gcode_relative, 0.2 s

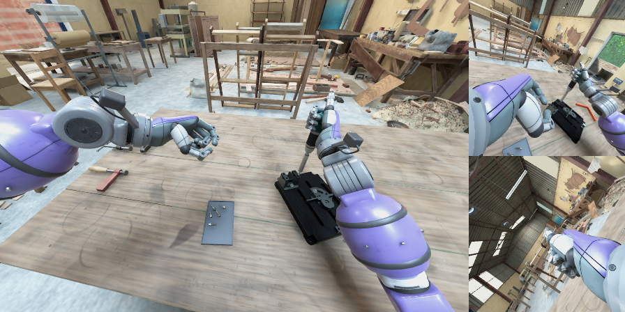R 630 -98 320, 64 76 14, 75 -65 12, 0, tips 54 100 78, 22 35 61, 5 32 59, -12 29 55. L 442 105 287, -11 -81 -57, -99 13 0, 5, tips 17 -33 106, 18 -61 108, 6 -44 74, -10 -40 66. Base. Head 10 42. Camera 182 15 515, 73 13 -67, 18 -98 0

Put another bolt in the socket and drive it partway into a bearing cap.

T1 G91 G1 X1.7 Y0.1 Z-1.4
T2 G91 G1 X0.0 Y0.0 Z0.0 A0.0 B0.0 C0.0 S4.4
